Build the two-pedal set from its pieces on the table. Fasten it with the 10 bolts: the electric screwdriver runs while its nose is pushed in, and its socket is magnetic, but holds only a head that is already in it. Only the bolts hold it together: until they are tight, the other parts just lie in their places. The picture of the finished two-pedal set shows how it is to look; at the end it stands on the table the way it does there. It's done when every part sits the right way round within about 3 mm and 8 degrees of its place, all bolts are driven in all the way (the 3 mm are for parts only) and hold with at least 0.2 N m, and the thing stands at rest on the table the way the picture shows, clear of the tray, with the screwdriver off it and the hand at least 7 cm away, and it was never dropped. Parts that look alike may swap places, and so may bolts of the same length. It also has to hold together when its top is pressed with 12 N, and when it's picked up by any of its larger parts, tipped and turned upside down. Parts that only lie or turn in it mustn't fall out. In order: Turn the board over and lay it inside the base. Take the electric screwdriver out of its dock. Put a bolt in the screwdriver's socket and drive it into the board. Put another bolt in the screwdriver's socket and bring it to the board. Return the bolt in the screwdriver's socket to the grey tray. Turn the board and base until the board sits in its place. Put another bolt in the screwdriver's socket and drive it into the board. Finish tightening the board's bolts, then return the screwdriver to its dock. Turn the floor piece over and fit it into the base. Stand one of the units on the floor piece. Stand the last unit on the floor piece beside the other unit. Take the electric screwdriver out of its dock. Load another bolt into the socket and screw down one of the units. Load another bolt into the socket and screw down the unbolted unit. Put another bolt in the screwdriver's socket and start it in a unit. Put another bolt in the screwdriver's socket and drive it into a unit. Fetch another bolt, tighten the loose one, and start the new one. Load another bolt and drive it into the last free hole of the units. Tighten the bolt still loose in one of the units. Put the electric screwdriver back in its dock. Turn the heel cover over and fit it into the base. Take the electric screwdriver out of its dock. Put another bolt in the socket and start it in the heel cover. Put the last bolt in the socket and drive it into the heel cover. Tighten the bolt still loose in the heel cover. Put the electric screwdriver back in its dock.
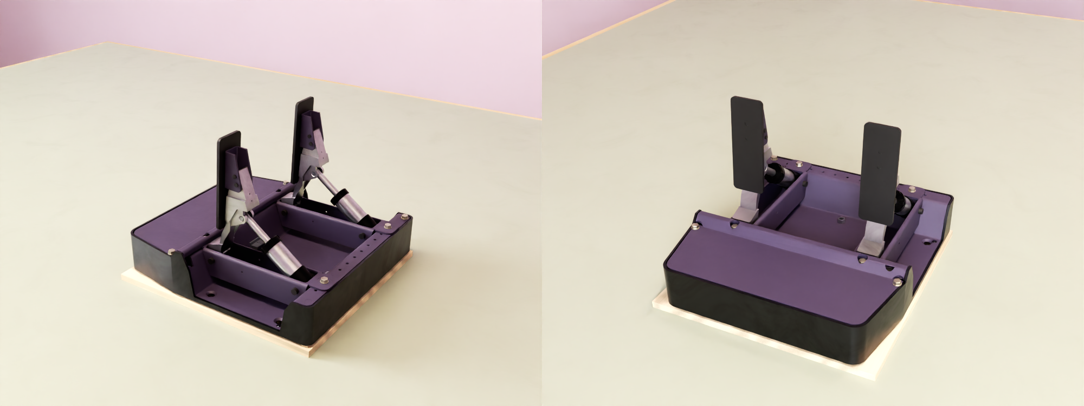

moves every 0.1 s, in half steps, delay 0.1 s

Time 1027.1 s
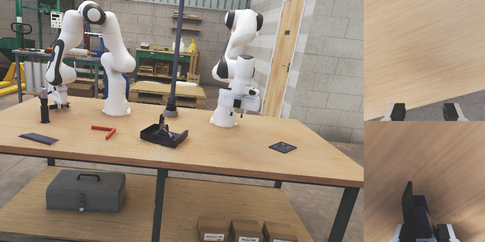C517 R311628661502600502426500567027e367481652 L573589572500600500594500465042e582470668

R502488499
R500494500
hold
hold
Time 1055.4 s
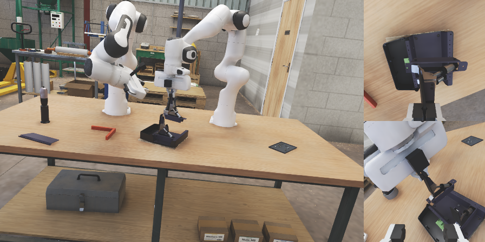C517 R458564568572533560546541421042e419486637 L490580596505600498590495456003e564471668

R455516503504510535500e498484524 L502548518499486498500
R453518506504510535500 L502532512499492498500
R455516505503512533500 L501514504
R455516503503514533500
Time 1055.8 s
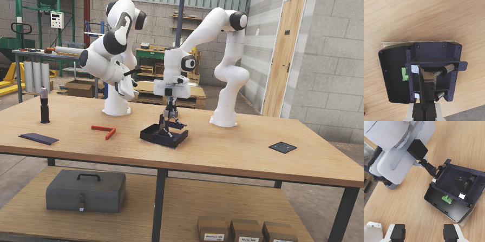C517 R448567569567550556527553420042e418482642 L490590599506600498593493465003e560472666

R456518502503514533500 L500500500
R456516502501514534500
R453518504500516532500
R453516504500518532500
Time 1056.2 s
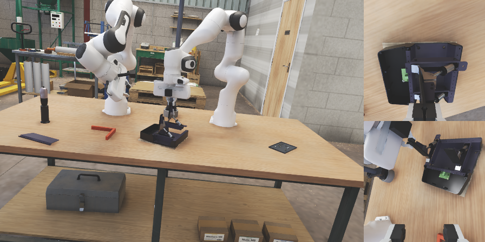C517 R439571570560562550507559419042e415479646 L490590599506600498593493464003e560472666

R453516504500518532500
R455514503500518530500
R452516502498520530500
R452516502497520528500
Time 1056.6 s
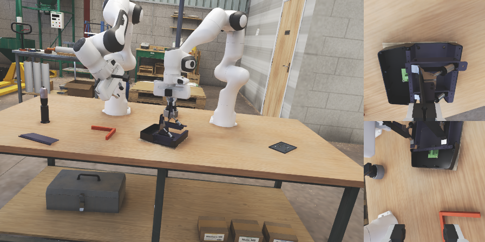C517 R429574570551574543483558420042e410475652 L490590599506600498593493464003e560472666

R452518502497522528500
R450518503497522528500
R455518503497522527500
R454516501495522527500
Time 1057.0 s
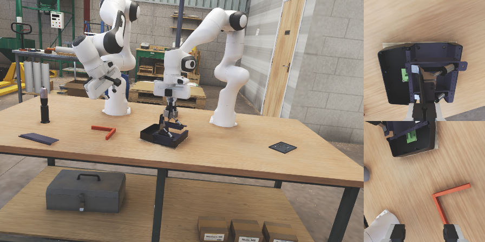C517 R417578571539586533455549425042e405473657 L490590599506600498593493464003e560472666

R454516501495524527500
R454514501494524525500
R452516502491524524500
R453518504491526524500
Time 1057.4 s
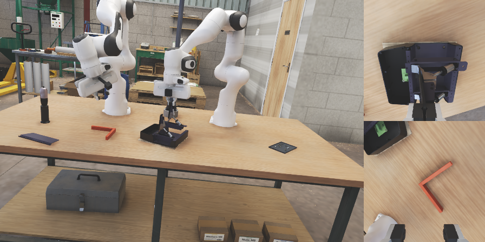C517 R407582571527593523434535434042e399471661 L490590599506600498593493464003e560472666

R453518506491526524500
R451516504491526522500
R451516504490526520500
R453516504488526521500e474500516
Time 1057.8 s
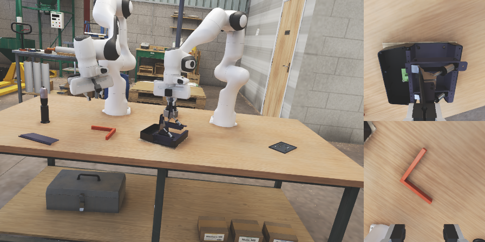C517 R397585572515598512417519447042e393471665 L490590599506600498593493464003e560472666

R456514502488524519500 L500498500
R461512503489522517500
R469510502492518513500
R479508501494512508500
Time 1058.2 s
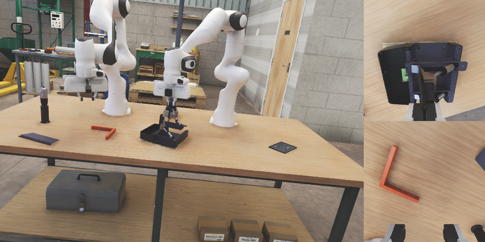C517 R388588572503600502408503462042e389470668 L491590599506600498593493464003e560472666

R490504501498506505500
R496502499
hold
hold
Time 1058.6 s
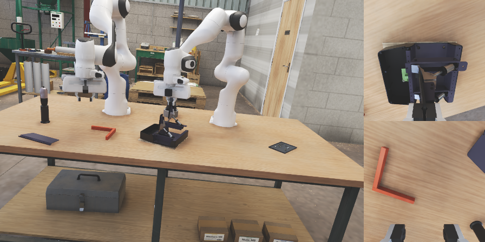C517 R386589572500600500406500466042e389470669 L490590599506600498593493464003e560472666

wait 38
L498502501
L497506499
L499512498
L500518500
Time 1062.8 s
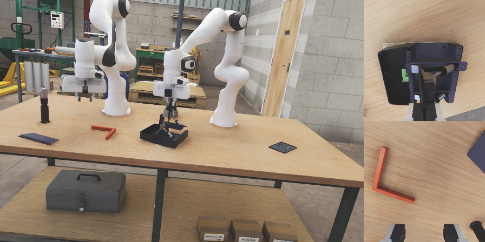C517 R386589572500600500406500465042e389470668 L490591599506600498593493464003e560473665

L501524502502498499500
L501524502
L502520499500500500500
L500514500
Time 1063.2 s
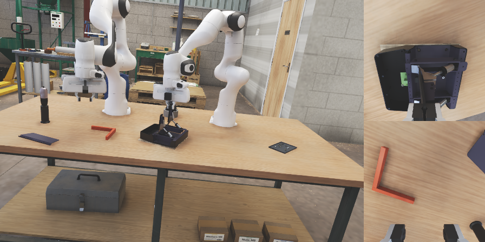C517 R386589572500600500406500465042e389470668 L490596599506600499594494465003e557474663

L501512502
L501508502
L502504499
L500502500
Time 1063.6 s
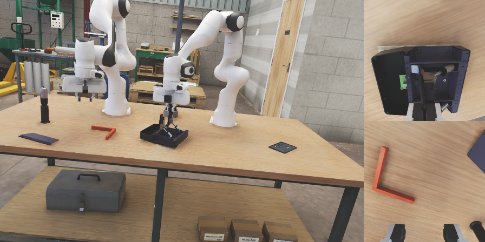C517 R386589572500600500406500465042e389470668 L490598600506600498593494465003e556474662

L500502500
hold
hold
hold
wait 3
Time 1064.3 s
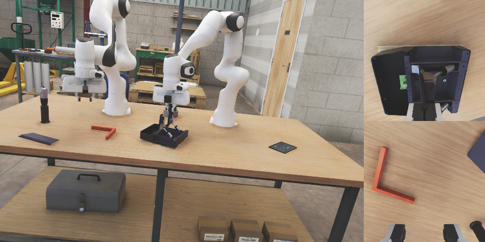C517 R386589572500600500406500465042e389470668 L490598599506600498593494465003e556474662

hold
hold
hold
hold
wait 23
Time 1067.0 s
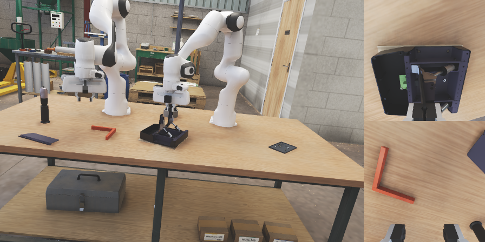C517 R386589572500600500406500465042e389470668 L490598600506600498593494465003e556474662

hold
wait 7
L502502499500500500514
L502502499500500500513
hold
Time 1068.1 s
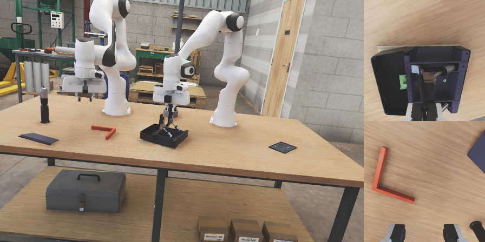C517 R386589572500600500406500465042e389470668 L490598600506600498593494465005e556474662

hold
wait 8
L500498500
L500492500
L498484501
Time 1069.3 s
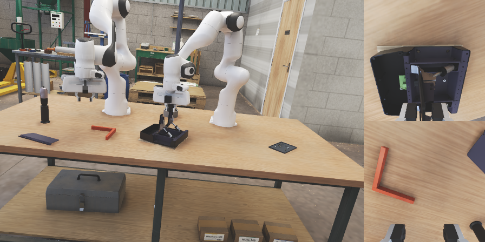C517 R386589572500600500406500465042e389470668 L491599599506600498593494465016e556474662

L498476501
L498472501
L498474501
L500480500
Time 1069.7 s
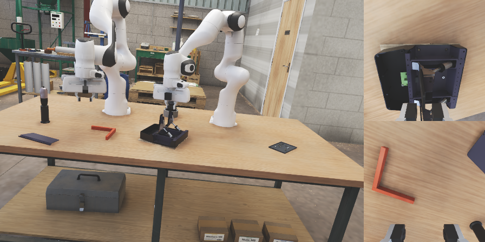C517 R386589572500600500406500465042e389470668 L490594600506600498593494465016e558473664

L500488500
hold
hold
hold
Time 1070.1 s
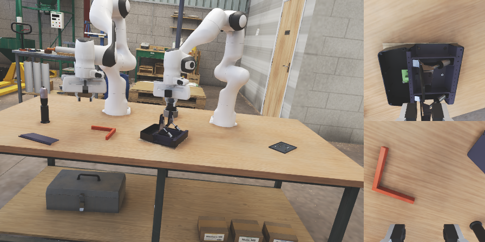C517 R386589572500600500406500465042e389470668 L490591600506600498593494465016e559473665

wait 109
R499498503500500500518 L502500499500500500493
R491498505500502500500 L509496497500498500500
R478496510500504500500 L523492492500494500500
R462494518500506500500 L544492487498488501500
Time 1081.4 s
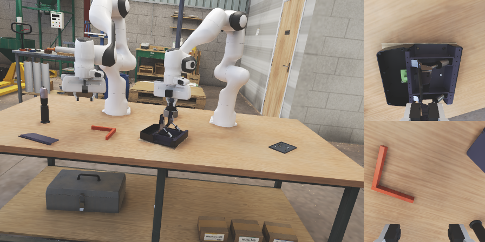C517 R384589573500600500406500466060e388470669 L492591599506600498594494466009e560472665

R449490524500508500500 L566494483498482501500
R435486531500510500500 L584496479499474503500
R426484536500512500500 L594502478501470502500
R423484540500512500500 L598510478500466500500
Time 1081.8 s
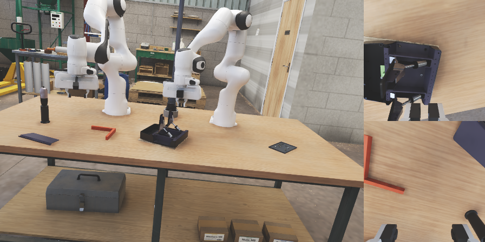C517 R372586579500600500404500472060e382470675 L507590595505600498598495481009e567471668

R423486540500512500500e469508551 L600514478498466501500
R423486540500512500500 L600516482498466501500e535496505
R423486540500514500500 L598516485498466501500
R423484540500514500500 L597518487498466501500
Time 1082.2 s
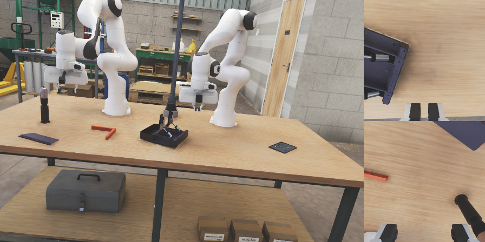C517 R356583587500600500402500481060e375472686 L528592591505600499600496507009e574470670

R422484538501512502500 L600518489498466501500
R422486538501512502500 L603520492500466500500
R424484537500512500500 L604520494500466500500
R422484538500512500500 L599520493498466501500
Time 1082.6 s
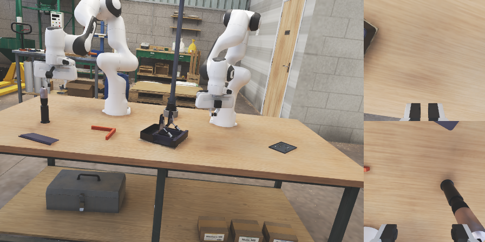C517 R339580595500600500400500491060e374473694 L550597589504600499595497532009e580469672

R426484536501512502500e495506521 L597520494498466501500
R435484533501512502500 L599524497500466500500
R444486528500510500500 L600524501500466500500
R462490519502506499500 L601524503498466501500
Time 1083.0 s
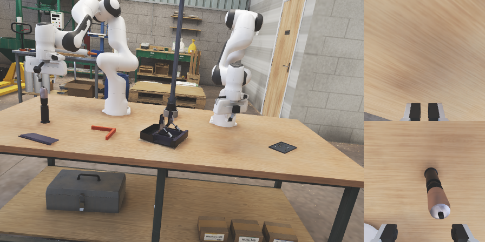C517 R324577602500600499400500499060e373474699 L571601588503600499584498555009e583469671

R475494513502504499500 L601524503498466501500
R489498506501502502500 L601526505500466500500
R496500501 L602528507499466498500
L601526509499466498500
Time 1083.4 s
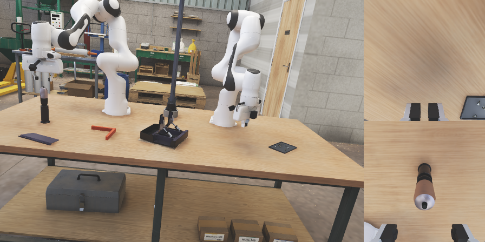C517 R319576605500600500400500502060e373475699 L590606590502600500570499572009e584470667

L599526512500466500500
L598526513498466501500
L598528513500466500500
L599528512500464500500
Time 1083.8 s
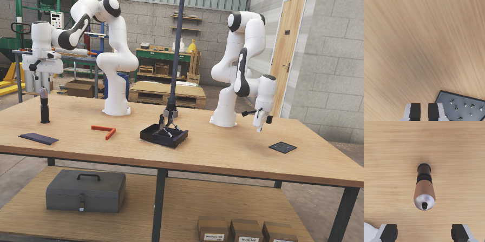C517 R319576605499600500400499502060e373474699 L611611592501600499549500587009e584472659

L599530512500464500500e499526435
L598532515499466498500
L597532517499466498500
L598532521500466500500
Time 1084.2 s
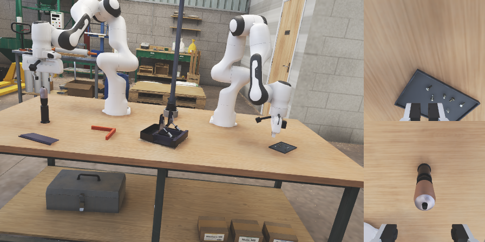C517 R319576605499600500400499502060e373474699 L635618596501600499522500598009e585477647

L596532520500468500500
L585530519502472499500
L569526516500478500500
L546520511500484500500
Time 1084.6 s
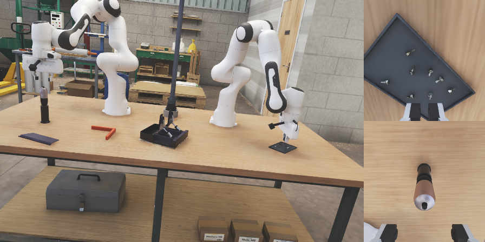C517 R319576605499600500400499502060e373474699 L654625600500600500499500600009e592484636

L527512510500490500500
L510506505
hold
hold
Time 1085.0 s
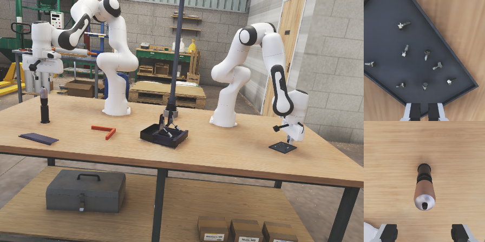C517 R319576605499600500400499502060e373474699 L659627602500600500493500600009e596487633

hold
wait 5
Re516492484
Re532484470
Re538484463 L500500500
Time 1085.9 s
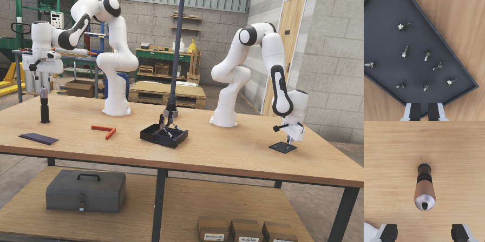C517 R319576605500600500400500502060e374474698 L659627602500600500493500600009e596487633

R500500500e535486467
Re531488468
Re528492471
hold
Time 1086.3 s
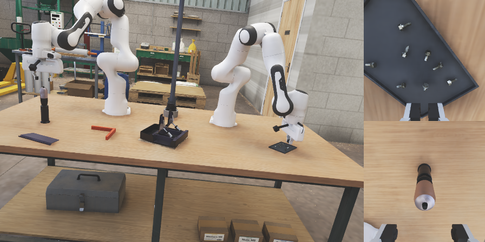C517 R319575605500600500400500501060e382471691 L659627602500600500493500600009e596487633

hold
hold
R500500500
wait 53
R500506500
R498512501
